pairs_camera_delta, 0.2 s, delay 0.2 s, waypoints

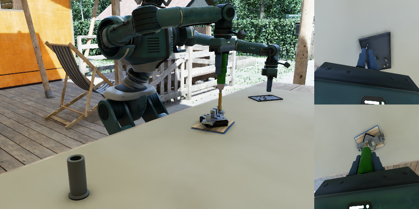R 241 -127 1078, 1 97 26, -67 20 -72, 31. L 608 -83 1557, 0 96 27, -20 26 -94, 7. Base. Camera 379, -1 -96 -26

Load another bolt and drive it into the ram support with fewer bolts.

R: position x=+0 y=+1 z=+1 grip=-31 | L: position x=+2 y=+5 z=+1 rotation rx=-0.1 ry=-0.4 rz=-0.3 grip=+1 | base forward=+0 left=+0 turn_left=+0.0
